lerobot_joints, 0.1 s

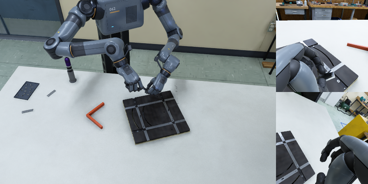R joints 49 60 -41 116 56 -74 40, 608 -149 275, 0 0 -100, 95 32 0, 12, tips 17 26 108, 26 66 109, 6 44 75, -13 40 66. L joints 16 30 -34 110 58 -57 26, 498 -16 96, -31 -56 -77, -87 49 0, 2, tips 17 -31 107, 25 -55 110, 6 -44 69, -13 -41 61. Torso joints 656. Base. Camera 1340 -446 1087, -63 28 -73, 41 91 0
{"right_j1.pos": 49.2, "right_j2.pos": 60.0, "right_j3.pos": -41.2, "right_j4.pos": 115.6, "right_j5.pos": 55.8, "right_j6.pos": -74.3, "right_j7.pos": 40.4, "right_grip.pos": 13, "right_thumb_x.pos": 17.3, "right_thumb_y.pos": 26.4, "right_thumb_z.pos": 107.7, "right_index_x.pos": 25.7, "right_index_y.pos": 66.2, "right_index_z.pos": 108.6, "right_middle_x.pos": 5.6, "right_middle_y.pos": 43.6, "right_middle_z.pos": 74.6, "right_ring_x.pos": -13.1, "right_ring_y.pos": 40.3, "right_ring_z.pos": 66.4, "left_j1.pos": 16.5, "left_j2.pos": 29.6, "left_j3.pos": -33.9, "left_j4.pos": 110.2, "left_j5.pos": 57.9, "left_j6.pos": -56.6, "left_j7.pos": 25.6, "left_grip.pos": 2, "left_thumb_x.pos": 17.3, "left_thumb_y.pos": -31.4, "left_thumb_z.pos": 107.5, "left_index_x.pos": 24.7, "left_index_y.pos": -55.2, "left_index_z.pos": 109.6, "left_middle_x.pos": 5.6, "left_middle_y.pos": -44.0, "left_middle_z.pos": 68.9, "left_ring_x.pos": -13.3, "left_ring_y.pos": -41.1, "left_ring_z.pos": 61.1, "t1.pos": 656.3, "forward.pos": 0.0, "left.pos": 0.0, "turn_left.pos": 0.0}

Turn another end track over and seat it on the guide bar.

{"right_j1.pos": 49.1, "right_j2.pos": 60.0, "right_j3.pos": -41.1, "right_j4.pos": 115.6, "right_j5.pos": 55.9, "right_j6.pos": -74.3, "right_j7.pos": 40.4, "right_grip.pos": 13, "right_thumb_x.pos": 17.4, "right_thumb_y.pos": 25.8, "right_thumb_z.pos": 107.6, "right_index_x.pos": 25.9, "right_index_y.pos": 66.3, "right_index_z.pos": 108.5, "right_middle_x.pos": 5.6, "right_middle_y.pos": 43.7, "right_middle_z.pos": 74.7, "right_ring_x.pos": -13.2, "right_ring_y.pos": 40.3, "right_ring_z.pos": 66.5, "left_j1.pos": 21.7, "left_j2.pos": 29.7, "left_j3.pos": -37.1, "left_j4.pos": 107.6, "left_j5.pos": 60.7, "left_j6.pos": -59.5, "left_j7.pos": 19.1, "left_grip.pos": 0, "left_thumb_x.pos": 17.6, "left_thumb_y.pos": -34.2, "left_thumb_z.pos": 105.8, "left_index_x.pos": 24.7, "left_index_y.pos": -52.3, "left_index_z.pos": 108.4, "left_middle_x.pos": 5.6, "left_middle_y.pos": -43.9, "left_middle_z.pos": 69.4, "left_ring_x.pos": -13.2, "left_ring_y.pos": -41.4, "left_ring_z.pos": 61.8, "t1.pos": 656.3, "forward.pos": 0.0, "left.pos": 0.0, "turn_left.pos": 0.0}
